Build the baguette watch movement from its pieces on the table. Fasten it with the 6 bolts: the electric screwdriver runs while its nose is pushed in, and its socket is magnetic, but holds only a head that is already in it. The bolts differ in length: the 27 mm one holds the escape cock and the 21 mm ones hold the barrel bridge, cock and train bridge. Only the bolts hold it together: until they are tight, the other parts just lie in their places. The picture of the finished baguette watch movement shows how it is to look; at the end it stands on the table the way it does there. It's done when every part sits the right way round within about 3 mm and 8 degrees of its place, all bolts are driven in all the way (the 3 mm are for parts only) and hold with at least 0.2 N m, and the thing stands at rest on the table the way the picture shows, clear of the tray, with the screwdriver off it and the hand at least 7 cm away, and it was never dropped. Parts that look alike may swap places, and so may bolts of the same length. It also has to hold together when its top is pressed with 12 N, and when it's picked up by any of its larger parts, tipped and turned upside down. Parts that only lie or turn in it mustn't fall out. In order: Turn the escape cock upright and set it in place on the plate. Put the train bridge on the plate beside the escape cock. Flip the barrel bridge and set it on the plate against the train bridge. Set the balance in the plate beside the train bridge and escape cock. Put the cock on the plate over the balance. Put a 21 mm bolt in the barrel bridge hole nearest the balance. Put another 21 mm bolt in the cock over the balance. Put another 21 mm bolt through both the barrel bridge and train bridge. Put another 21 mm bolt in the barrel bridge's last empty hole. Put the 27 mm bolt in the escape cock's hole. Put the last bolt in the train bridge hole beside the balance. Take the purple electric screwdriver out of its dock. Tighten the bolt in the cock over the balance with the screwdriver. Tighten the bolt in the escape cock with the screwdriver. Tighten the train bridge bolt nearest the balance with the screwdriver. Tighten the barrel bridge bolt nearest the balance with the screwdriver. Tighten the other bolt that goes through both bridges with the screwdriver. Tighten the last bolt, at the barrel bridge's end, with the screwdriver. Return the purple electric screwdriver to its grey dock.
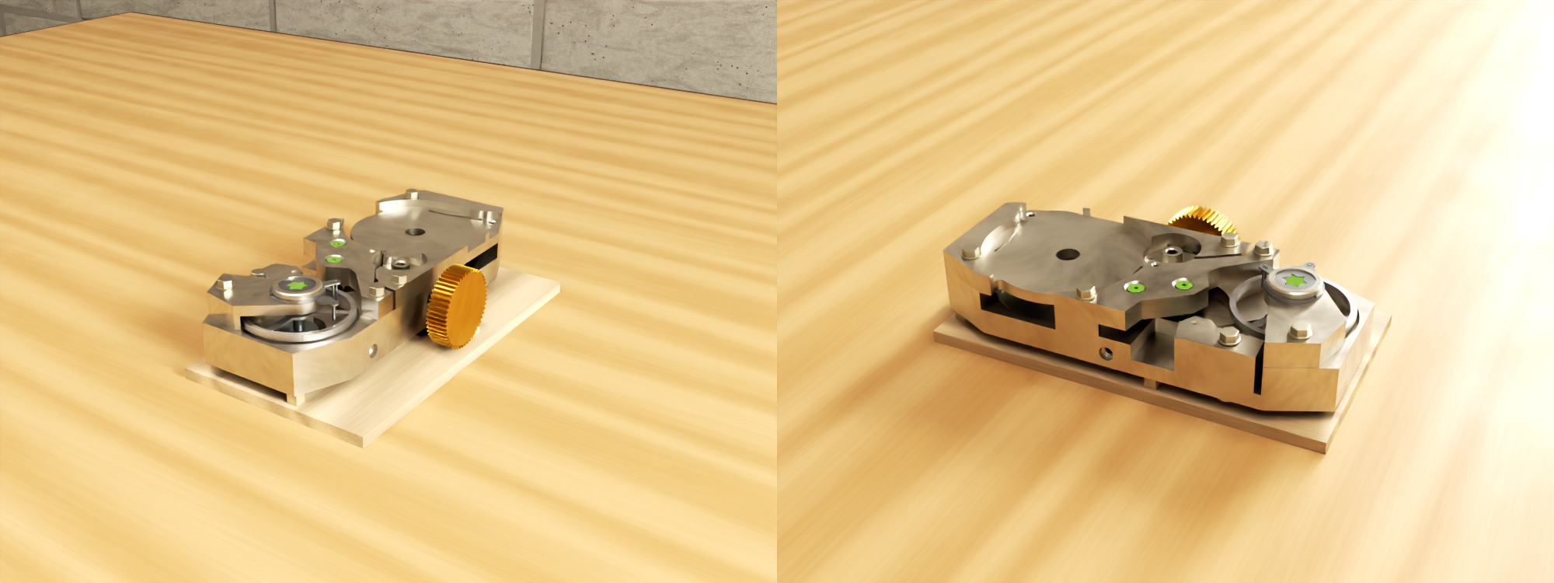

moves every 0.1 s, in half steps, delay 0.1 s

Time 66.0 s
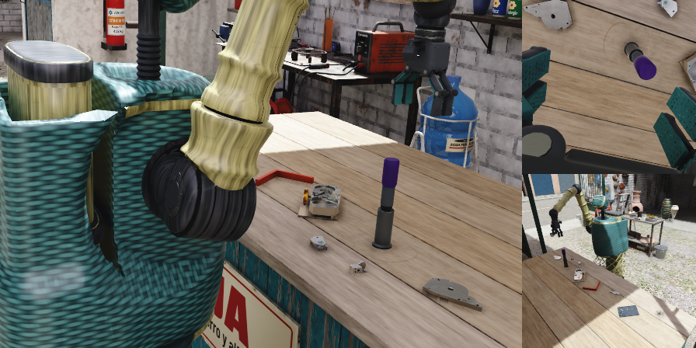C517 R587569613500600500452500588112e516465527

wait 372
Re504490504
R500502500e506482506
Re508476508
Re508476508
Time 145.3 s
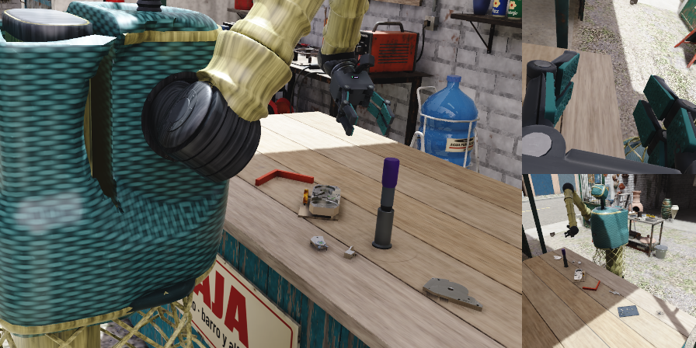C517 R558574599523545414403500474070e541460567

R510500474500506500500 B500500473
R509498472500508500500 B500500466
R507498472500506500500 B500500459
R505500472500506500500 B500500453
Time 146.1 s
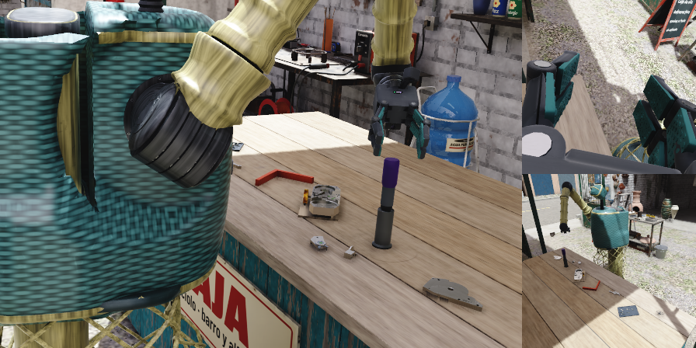C517 R566574556493545411400500508070e542459535

R500498480500504500500e506498480 B500500428
R498498482500504500500 B500500424
R498500484500504500500 B500500422
R496500488500504500500 B500500419
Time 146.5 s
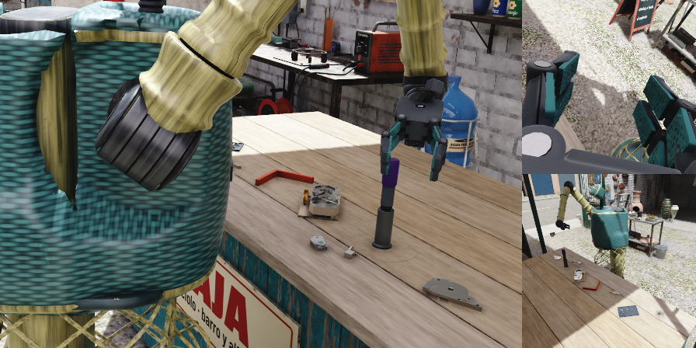C517 R563574524471545415405500532070e536458510

R496498490 B500500417
R496500490500502500500 B500500415
R496500492 B500500414
R496500496 B500500414
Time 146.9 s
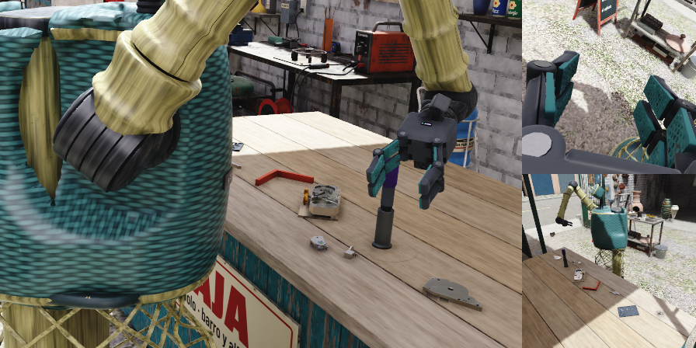C517 R550574492449545426418500557070e522458485

B500500414
B500500415
R502498502 B500500417
R504498504 B500500419
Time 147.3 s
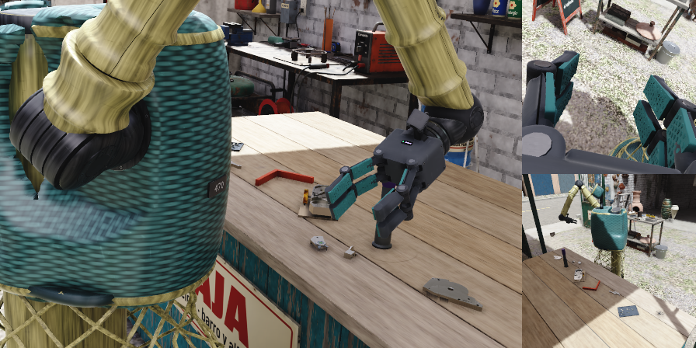C517 R531574465432545442435500576070e501458466

R504500508 B500500423
R506500508500498500500 B500500426
R510500508500496500500 B500500429
R512500508 B500500433
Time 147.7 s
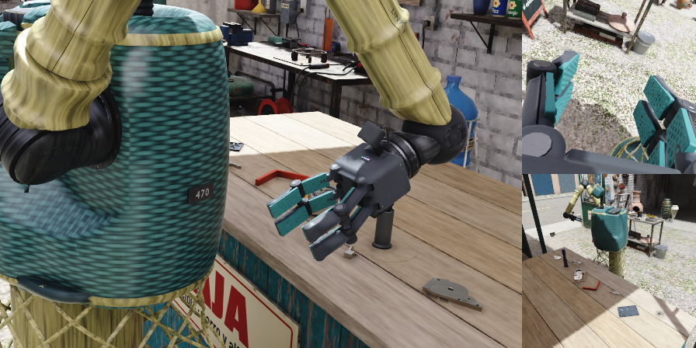C517 R509574447421545458453500588070e480458454

R514500510500496500500 B500500438
R516498512500496500500 B500500444
R518498512498494500500 B500500450
R520500510498494500500 B500500455
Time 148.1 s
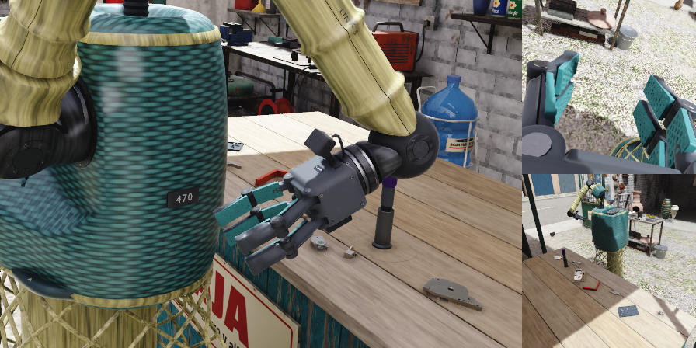C517 R493574438416545470467500594070e463458450

R522500510500494500500e512506502 B500500462
R524500512 B500500468
R524500512500494498500 B500500475
R526500512500494500500 B500500482
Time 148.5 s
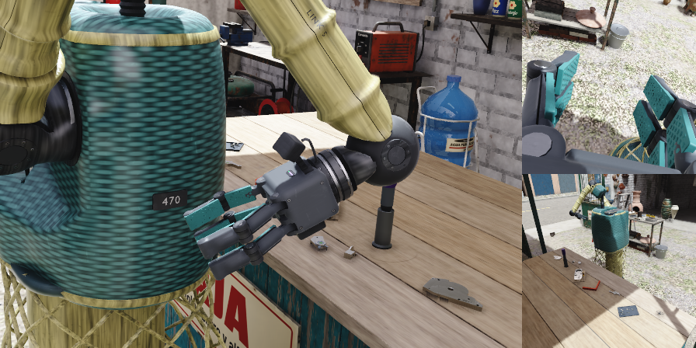C517 R484574434414545476473500596070e454459449

R526500512500494500500 B500500489
R528500511500494500500
R524500510500494500500 B497500499
R520500510500494500500 B491500501
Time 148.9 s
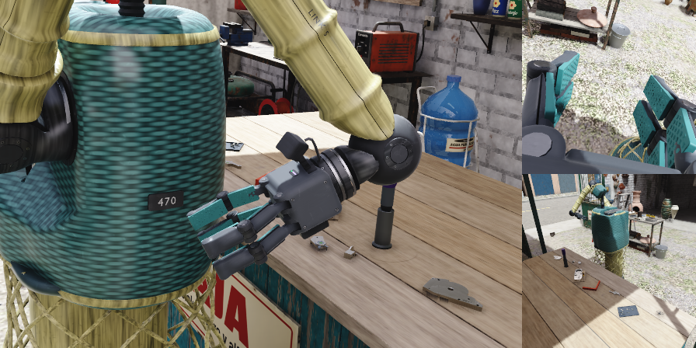C517 R487574435414545474471500596070e454460451

R510498508 B485500501
R504498506 B480500501
B474500500
R500500500 B468500500
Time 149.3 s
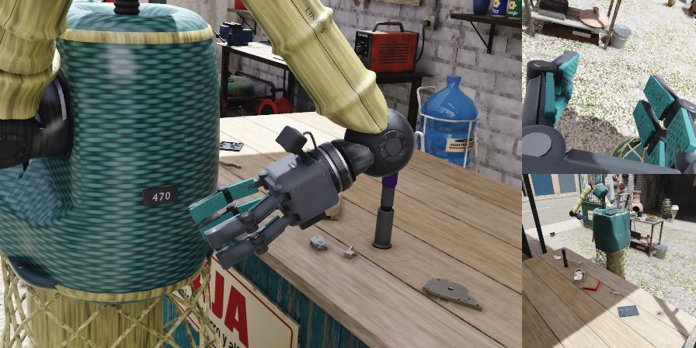C517 R486574442415545473469500595070e453460457

B463500500
B458500500
B453500500
B448500500
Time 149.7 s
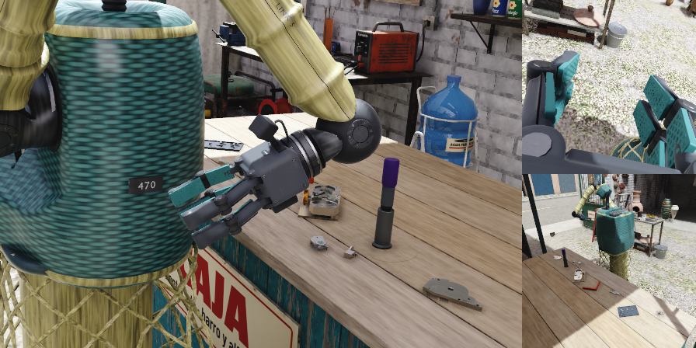C517 R477574457415545473469500595070e445460470

B444500500
B440500500
B436500500
B433500500
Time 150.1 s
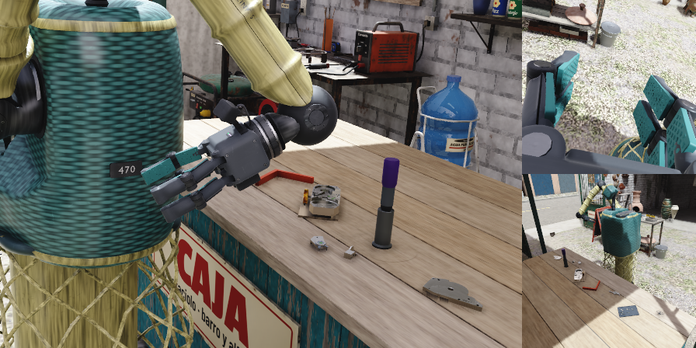C517 R465574478415545473469500595070e433460491

B431500500
B428500500
B427500500
B426500500
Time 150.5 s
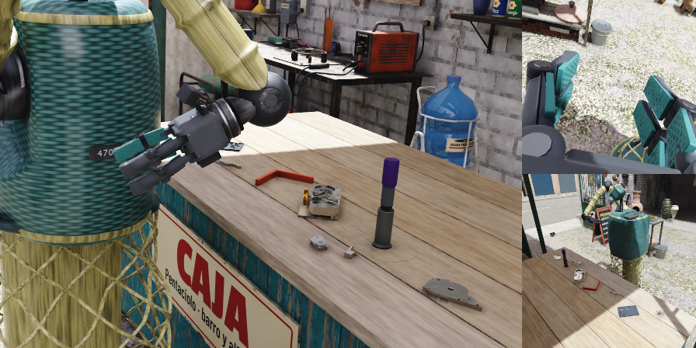C517 R449574504415545473469500595070e418460516

B425500500
B425500500
B426500500
B426500500
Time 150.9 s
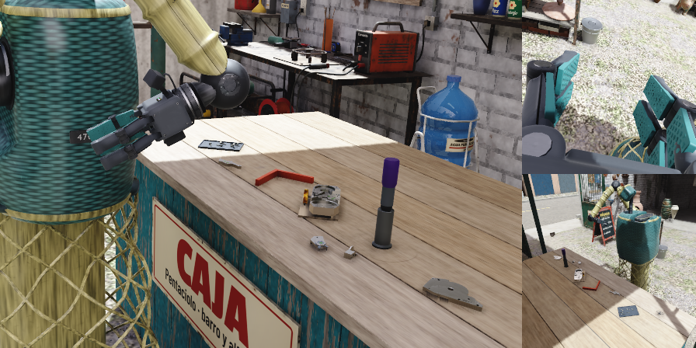C517 R433574532415545472469500595070e402460544

B427500500
B428500500
B431500500
B434500500
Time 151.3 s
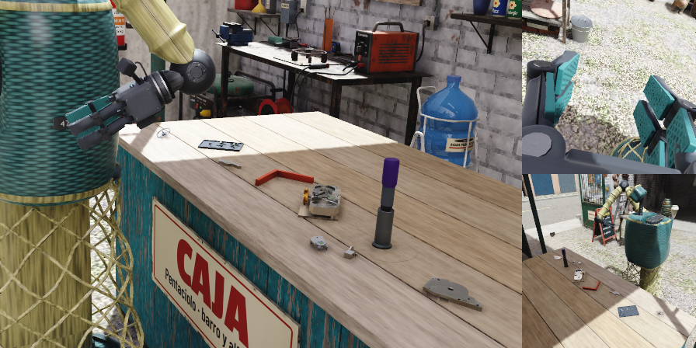C517 R417574558415545472469500595070e386460571

B436500500
B440500500
B444500500
B447500500
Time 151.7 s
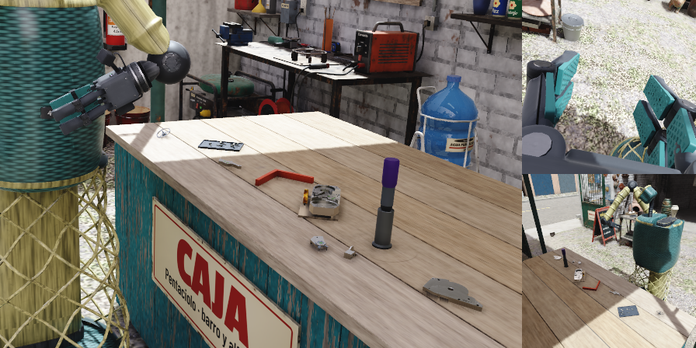C517 R403574581415545472469500595070e372460594

B452500500
B457500500
B463500500
B468500500
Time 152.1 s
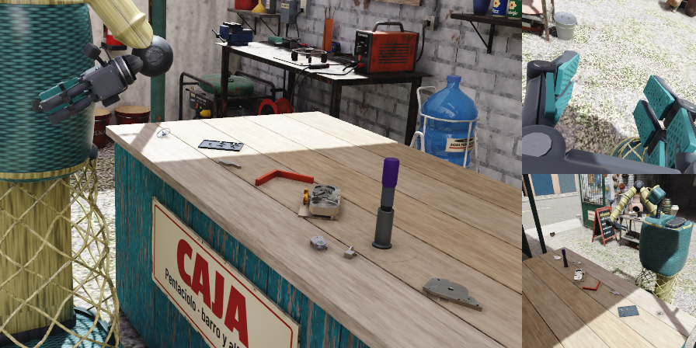C517 R393574599415545472469500595070e361460613

B473500500
B479500500
B485500500
B491500500
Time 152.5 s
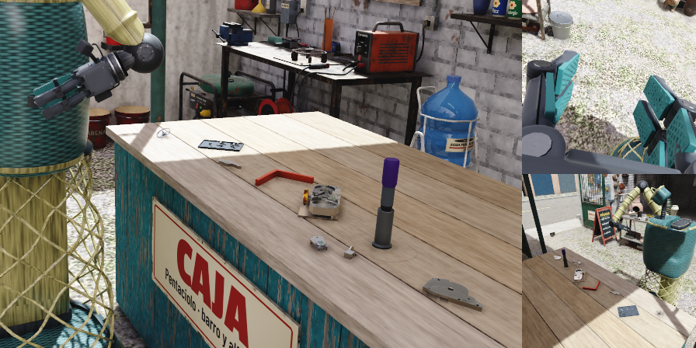C517 R388574608415545472469500595070e355460623

hold
R504500500 B499500504
R510500504500498500500 B500500512
R518500510500496500500e510504502 B500500520
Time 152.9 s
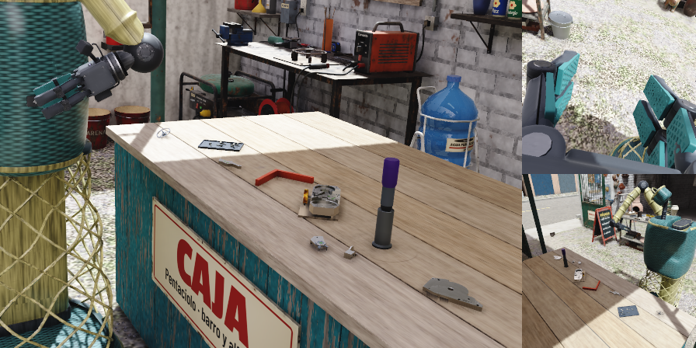C517 R389574609415545472468500595070e355460625

R526500514500494500500 B500500527
R526500514500492500500 B501500534
R526500514500492500500 B501500542
R526500516500494500500 B500500548
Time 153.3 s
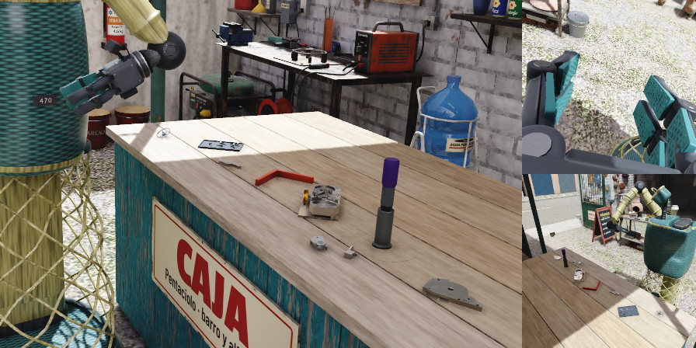C517 R403574617420545460456500590070e365461628

R524500518500494500500 B500500555
R520498518500494500500e514506508 B500500560
R518500518500494500500 B500500566
R516500518500494500500 B500500570
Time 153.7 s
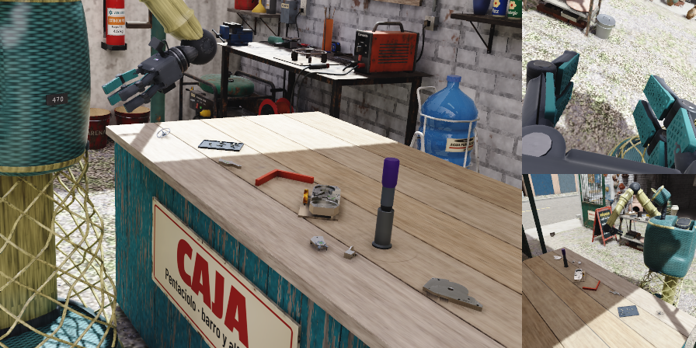C517 R425574634430545445438500578070e383462637

R516500518500494500500 B500500575
R514500516500496500500 B500500579
R510500514500496500500 B500500581
R506500512 B500500583
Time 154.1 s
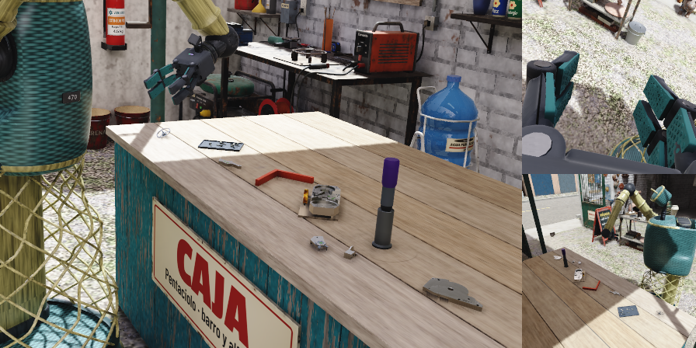C517 R446574661447545428420500559070e404463653

R502500510 B500500584
R502500508500498500500 B500500584
B500500586
B500500584
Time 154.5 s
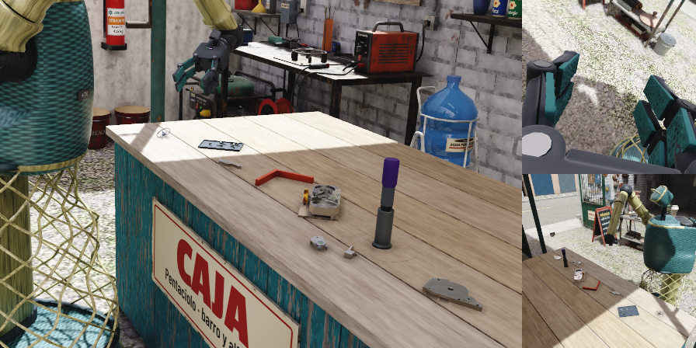C517 R460574692468545417407500536070e420463674

B500500582
R498498496 B500500580
R498500492500502500500 B500500577
R498500488 B500500573
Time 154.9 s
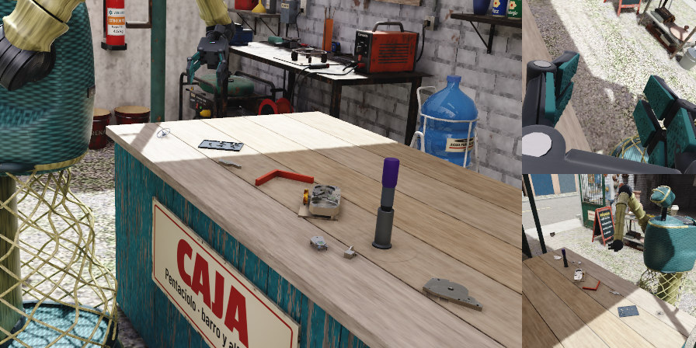C517 R464574723489545412401500512070e430463696

R500500486500502500500 B500500569
R500498484500504500500 B500500564
R500500482500504500500e506500484 B500500559
R502500480500504500500 B500500553
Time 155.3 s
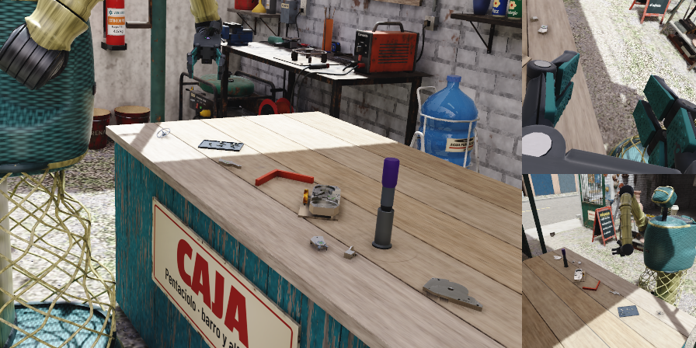C517 R463574746504545411400500495070e435462714

R504500476500506500500 B500500546
R506498474500506498500 B500500539
R506500474500506500500 B500500532
R505500472500506500500 B500500525
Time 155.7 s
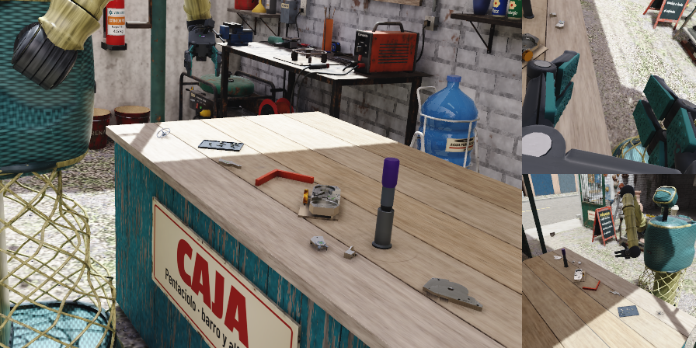C517 R461574757513545412401500485070e437462725

R507500470500508500500e512498478 B500500517
R507498468500508500500 B500500509
R507500468500506500500
R505500472500506500500
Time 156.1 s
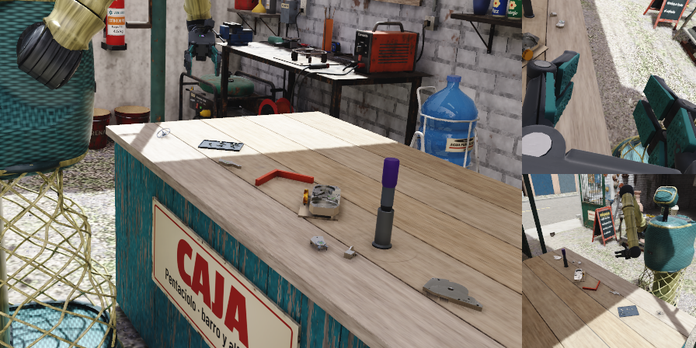C517 R461574756512545412401500486070e439461726

R504498482
R502498490500502500500
hold
R500500500
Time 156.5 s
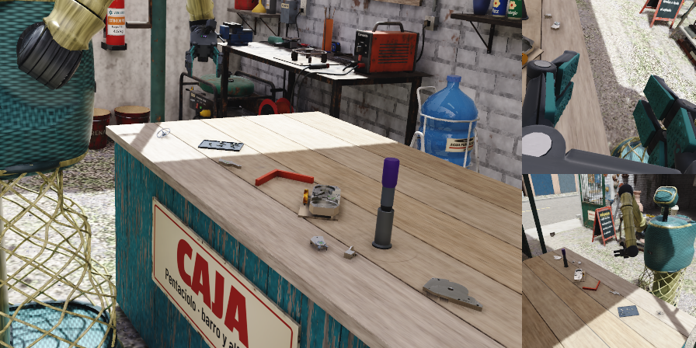C517 R462574752510545411401500489070e440460723

R500500502
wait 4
R502500498
R508500486500498500500
R517500472500494500500
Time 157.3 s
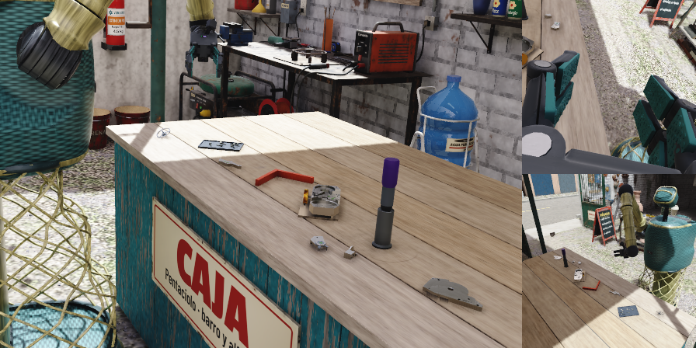C517 R462574752510545411401500489070e440460723

R533498449500492500500
R547498431500490500500e515490442
R555500419500486500500
R556502413500484500500e517490428
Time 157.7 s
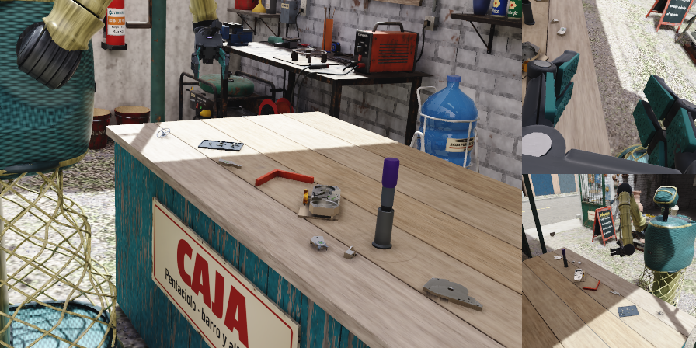C517 R469574743514545412401500484070e441458715

R554500415500484500500
R556498415500484500500e511490424
R558498415500484498500
R558500415500484498500e507494422
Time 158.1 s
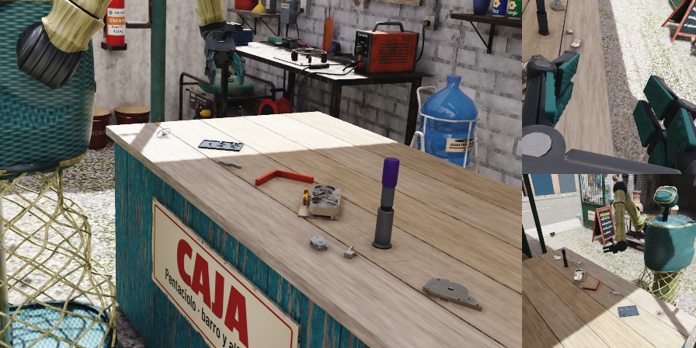C517 R481574724524545414404499473070e444456699

R556500415500484500500
R558500413500484500500e502498418
R556500413500484500500
R556500413500484500500e498500418
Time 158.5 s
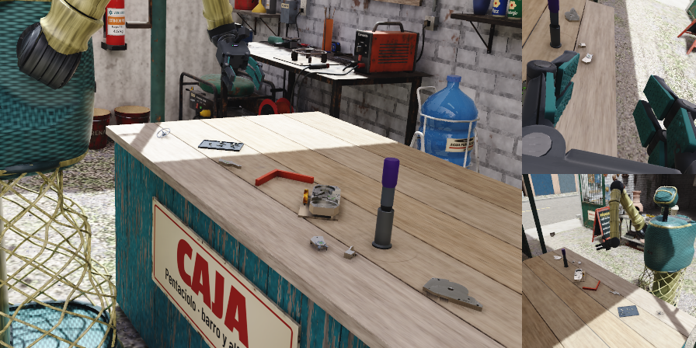C517 R494574705533545417407500462070e445455682

R556498415500484498500e496502416
R556500415500484498500
R556500415500484498500e488506418
R556498415500484498500
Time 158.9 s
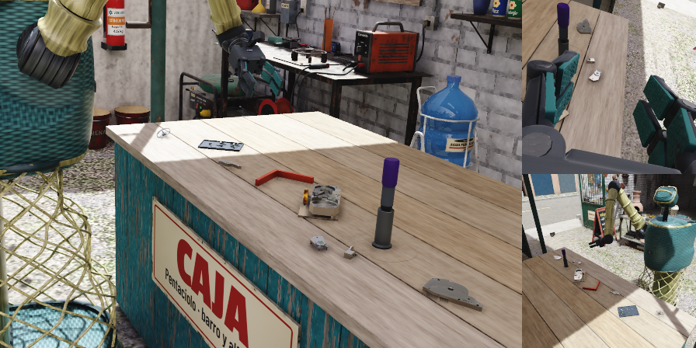C517 R506574687542546422412500452070e445455665

R556500415500484500500e486510416
R558500415498484500500e486514416
R558500415498484498500
R558500415500484498500e479516420
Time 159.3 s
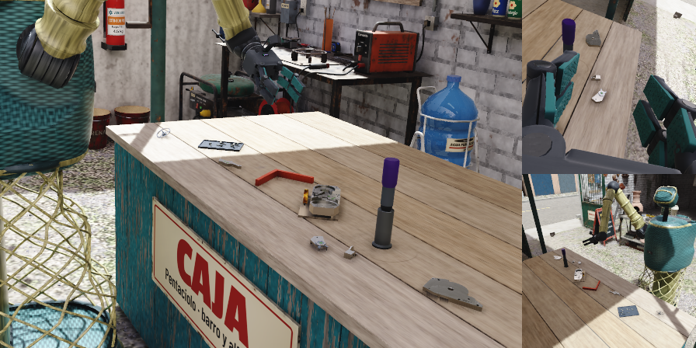C517 R519574668551545427418500443070e442458647

R558496415500484500500
R558498413500484500500e477520420
R556498413500484498500
R558500413500484498500e479524426
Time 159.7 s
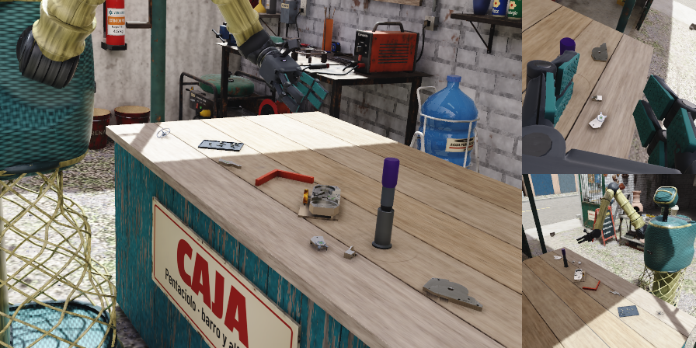C517 R531574650559546433425500434070e437461631

R556506415500484498500
R556518417500484500500e489534434
R553534423500486500500
R549550429500486498500e513550444
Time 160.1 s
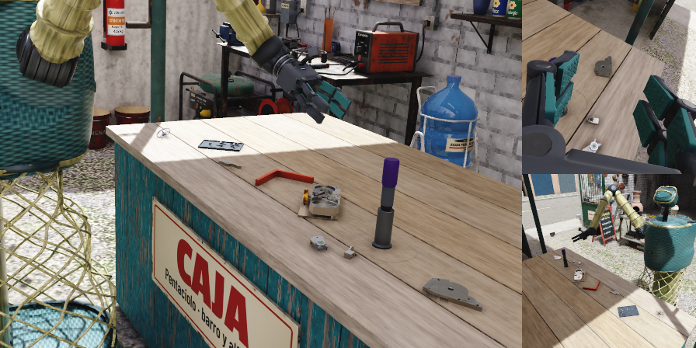C517 R544576632566546440433500426070e434467616

R541570441500488498500e527560447
R531584453500492500500e537566457
R519594470498494500500
R510600484e550570475
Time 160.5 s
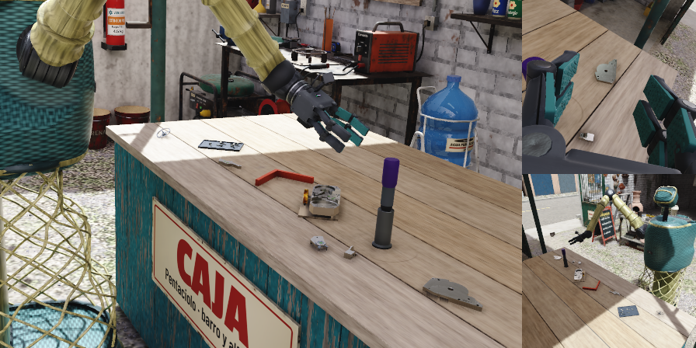C517 R553590619570546446439500421070e439479606

R502604494500498498500
R500606498e554574485
R500604500
R498602500e550574493
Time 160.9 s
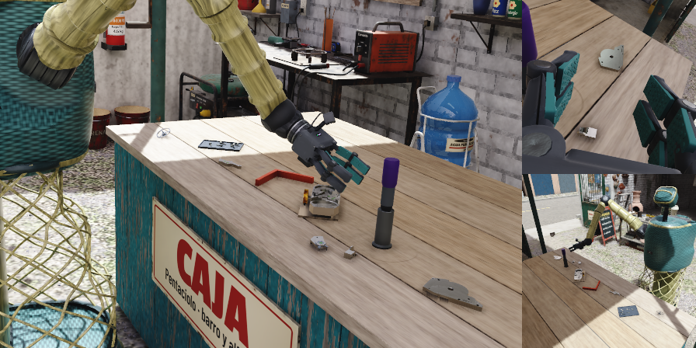C517 R554612616572545447440500420070e450494603

R496598502
R498588502e540566499
R498566502
R498544502
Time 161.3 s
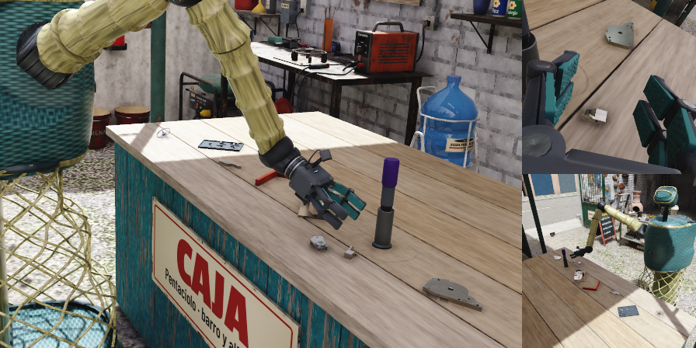C517 R554633616572545446440500420070e461509603

R498518502
hold
R498500500
hold
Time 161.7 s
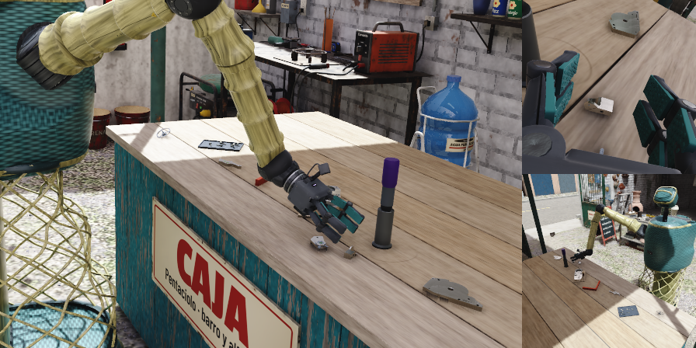C517 R554640616572545447440500420070e464513603

hold
hold
hold
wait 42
R500498502500500500484
